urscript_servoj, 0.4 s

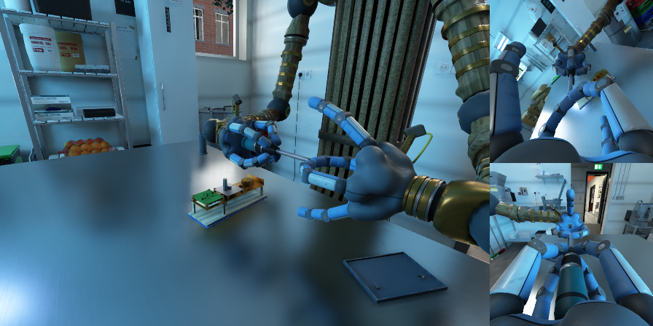R joints 25 7 -40 84 95 -74 44, 581 132 207, 2 100 0, 71 -1 -70, 24, tips 0 -21 178, 20 1 178, -1 23 178, -23 -1 178. L joints 71 26 -66 70 113 -101 -8, 581 248 205, 0 -100 0, -100 0 -1, 0, tips 0 7 161, 115 0 177, -3 -7 161, -116 0 177. Torso joints 474. Base. Camera 945 519 345, -57 -76 -32, -80 60 1
servoj([0.4320, 0.1309, -0.6967, 1.4652, 1.6603, -1.2923, 0.7725]) # right
rq_move(223) # right
set_thumb([0.000, -0.021, 0.178]) # right
set_index([0.020, 0.001, 0.178]) # right
set_middle([-0.001, 0.023, 0.178]) # right
set_ring([-0.023, -0.001, 0.178]) # right
servoj([1.2477, 0.4606, -1.1474, 1.2283, 1.9653, -1.7657, -0.1383]) # left
rq_move(255) # left
set_thumb([0.000, 0.007, 0.161]) # left
set_index([0.115, 0.000, 0.177]) # left
set_middle([-0.003, -0.007, 0.161]) # left
set_ring([-0.116, 0.000, 0.177]) # left
set_torso([0.474])
set_base([0.000, 0.000, 0.0000])

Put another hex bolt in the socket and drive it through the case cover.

servoj([0.4327, 0.1322, -0.6986, 1.4711, 1.6478, -1.2935, 0.7829]) # right
rq_move(243) # right
set_thumb([0.000, 0.007, 0.159]) # right
set_index([-0.018, 0.001, 0.150]) # right
set_middle([-0.001, -0.017, 0.148]) # right
set_ring([0.016, 0.001, 0.150]) # right
servoj([1.2573, 0.4647, -1.1757, 1.2364, 1.9766, -1.7483, -0.1401]) # left
set_thumb([-0.001, -0.002, 0.154]) # left
set_index([0.116, 0.000, 0.177]) # left
set_middle([0.004, 0.005, 0.151]) # left
set_ring([-0.115, 0.000, 0.176]) # left
